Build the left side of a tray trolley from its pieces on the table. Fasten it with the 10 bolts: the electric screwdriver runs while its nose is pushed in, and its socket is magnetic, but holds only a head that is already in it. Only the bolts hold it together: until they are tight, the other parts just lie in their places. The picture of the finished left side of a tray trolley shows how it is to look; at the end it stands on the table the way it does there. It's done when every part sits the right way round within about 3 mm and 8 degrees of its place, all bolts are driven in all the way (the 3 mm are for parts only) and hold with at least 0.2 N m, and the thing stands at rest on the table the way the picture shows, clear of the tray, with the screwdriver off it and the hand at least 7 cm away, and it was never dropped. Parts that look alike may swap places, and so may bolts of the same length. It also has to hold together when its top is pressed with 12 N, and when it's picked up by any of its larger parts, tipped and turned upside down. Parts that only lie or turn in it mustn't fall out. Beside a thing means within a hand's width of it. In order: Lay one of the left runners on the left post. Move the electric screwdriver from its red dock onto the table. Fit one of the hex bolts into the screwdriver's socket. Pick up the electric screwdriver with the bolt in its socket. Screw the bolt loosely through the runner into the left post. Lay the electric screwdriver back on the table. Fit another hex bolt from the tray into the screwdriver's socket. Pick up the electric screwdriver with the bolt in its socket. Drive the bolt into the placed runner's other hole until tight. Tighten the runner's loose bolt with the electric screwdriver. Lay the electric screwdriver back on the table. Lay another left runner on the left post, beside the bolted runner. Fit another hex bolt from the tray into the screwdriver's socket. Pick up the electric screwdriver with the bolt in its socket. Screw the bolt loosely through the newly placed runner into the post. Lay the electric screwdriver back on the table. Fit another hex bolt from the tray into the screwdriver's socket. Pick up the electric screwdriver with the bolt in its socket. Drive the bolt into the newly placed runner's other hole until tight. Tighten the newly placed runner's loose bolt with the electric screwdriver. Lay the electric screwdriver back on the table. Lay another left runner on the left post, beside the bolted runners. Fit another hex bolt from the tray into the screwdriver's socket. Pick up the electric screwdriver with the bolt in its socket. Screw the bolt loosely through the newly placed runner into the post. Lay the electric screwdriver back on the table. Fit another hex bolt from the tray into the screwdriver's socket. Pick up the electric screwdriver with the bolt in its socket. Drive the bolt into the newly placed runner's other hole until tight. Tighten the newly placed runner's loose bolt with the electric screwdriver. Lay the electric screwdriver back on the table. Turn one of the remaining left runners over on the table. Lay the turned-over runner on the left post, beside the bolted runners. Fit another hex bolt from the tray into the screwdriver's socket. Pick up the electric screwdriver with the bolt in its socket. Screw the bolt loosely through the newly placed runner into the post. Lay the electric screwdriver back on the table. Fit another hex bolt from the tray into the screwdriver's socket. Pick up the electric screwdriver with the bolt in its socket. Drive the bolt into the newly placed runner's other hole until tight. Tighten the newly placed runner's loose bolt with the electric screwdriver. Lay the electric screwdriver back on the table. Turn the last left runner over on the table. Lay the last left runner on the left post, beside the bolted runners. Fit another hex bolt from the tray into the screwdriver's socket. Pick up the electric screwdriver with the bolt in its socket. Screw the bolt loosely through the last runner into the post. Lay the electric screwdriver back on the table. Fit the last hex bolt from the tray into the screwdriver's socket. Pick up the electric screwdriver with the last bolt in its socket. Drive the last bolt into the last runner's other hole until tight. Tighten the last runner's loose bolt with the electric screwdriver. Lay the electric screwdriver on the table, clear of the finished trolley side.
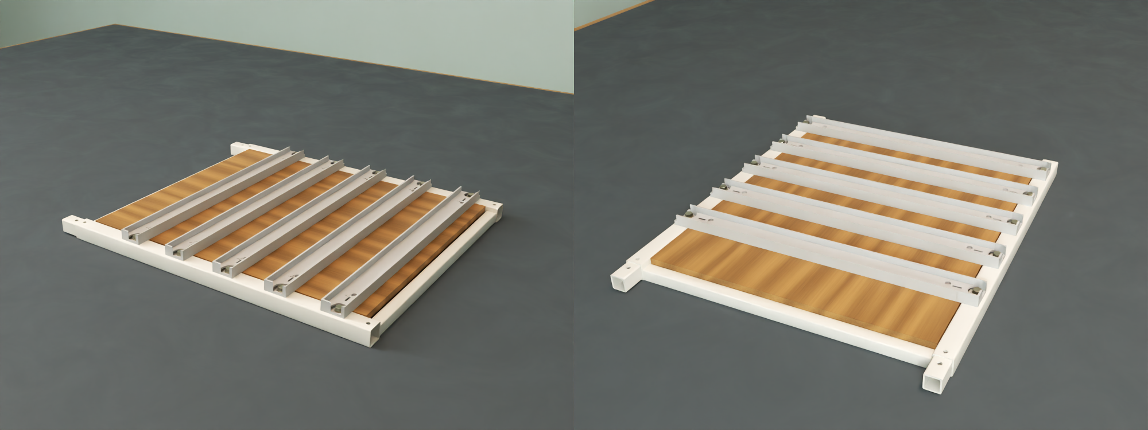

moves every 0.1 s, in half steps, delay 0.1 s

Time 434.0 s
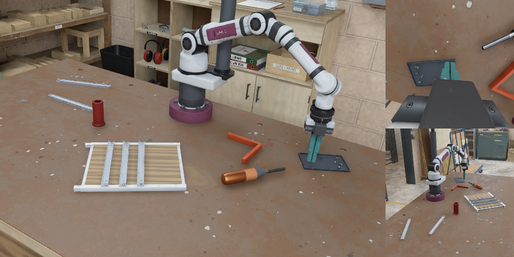C527 R602663525500600499400500507002

R486496495500440500500
R486496495501440501500
R486498495500440503500
R486498495500440500500
R484496493500440500500
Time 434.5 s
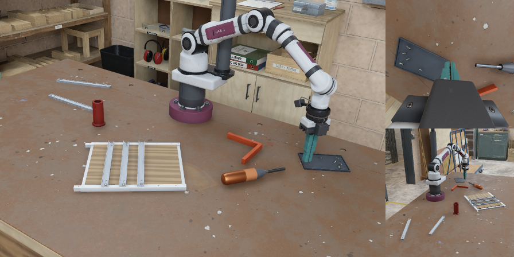C527 R598662524500600500412500452002

R484496493500440500500
R484494496501440501500
R484494496501440501500
R483496495500440500500
R483496495500440500500
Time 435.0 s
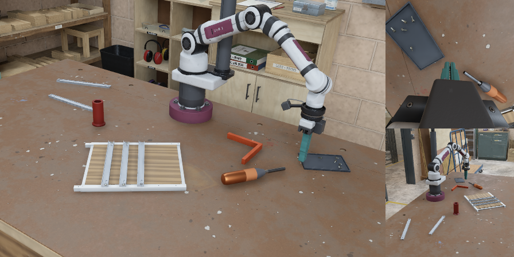C527 R594661523500600500451500413002

R484494493500442500500
R483496495501442501500
R483496495501440501500
R481496494500440500500
R481498494500442500500
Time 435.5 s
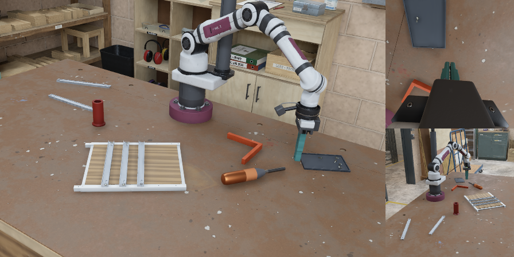C527 R589660522500600501505501400002

R483504495499448501500
R487508496499456501500
R491512497500472500500
R496512499500486500500
hold
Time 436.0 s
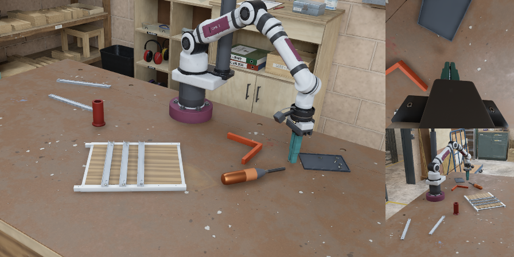C527 R586662521500600500537500407002

hold
hold
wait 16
R500502500
R500506500
R500512497
